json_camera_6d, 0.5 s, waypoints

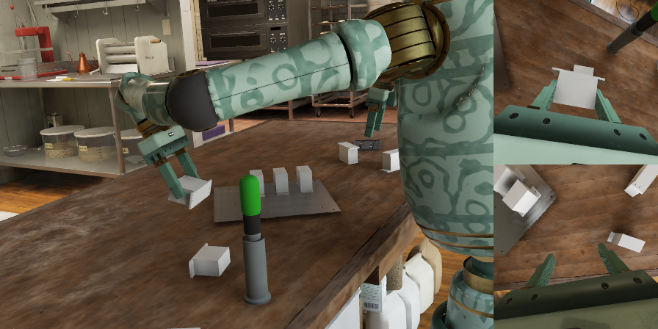R 353 -98 1580, -13 93 34, 44 -26 86, 81. L -119 44 1132, 47 88 7, -34 26 -90, 66. Base. Camera 476, -7 -97 -25
{"right": {"position": [0.353, -0.098, 1.580], "rotation": [-0.887, -0.261, 0.381, 0.444, -0.256, 0.859], "gripper": 0.081}, "left": {"position": [-0.119, 0.044, 1.132], "rotation": [0.812, -0.401, -0.424, -0.344, 0.256, -0.903], "gripper": 0.066}, "base": [0.000, 0.000, 0.000]}

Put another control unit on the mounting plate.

{"right": {"position": [0.353, -0.098, 1.579], "rotation": [-0.887, -0.260, 0.381, 0.444, -0.258, 0.858], "gripper": 0.081}, "left": {"position": [-0.119, 0.044, 1.131], "rotation": [0.812, -0.401, -0.424, -0.344, 0.258, -0.903], "gripper": 0.056}, "base": [-0.024, -0.054, -0.103]}
